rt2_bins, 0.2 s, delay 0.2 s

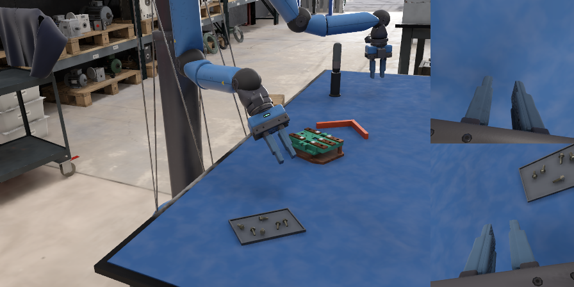R 500 -459 102, 63 -37 -68, -70 -65 -30, 22. L 546 476 78, 3 2 -100, 89 46 4, 28. Base. Camera 845 -1385 559, -47 79 -39, 87 49 -6

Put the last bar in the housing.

0 128 128 128 128 128 128 194 98 147 122 129 127 120 170 128 128 128
